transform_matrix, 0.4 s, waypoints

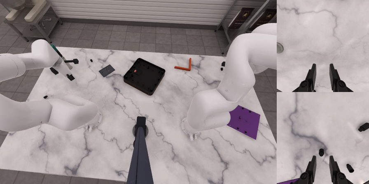R 419 -622 67, 0 0 -100, 70 -71 0, 32. L 319 523 115, 1 -1 -100, -71 -71 0, 32. Camera -98 5 787, 44 4 -90, 8 -100 0
right matrix: 0.711 0.703 0.004 0.419 0.703 -0.711 0.002 -0.622 0.004 0.001 -1.000 0.067; gripper: 0.032
left matrix: 0.709 -0.705 0.009 0.319 -0.705 -0.709 -0.007 0.523 0.011 -0.001 -1.000 0.115; gripper: 0.032

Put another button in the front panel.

right matrix: 0.711 0.704 0.004 0.419 0.704 -0.711 0.002 -0.622 0.004 0.001 -1.000 0.067
left matrix: 0.709 -0.705 0.003 0.232 -0.705 -0.709 -0.003 0.658 0.004 0.000 -1.000 0.122
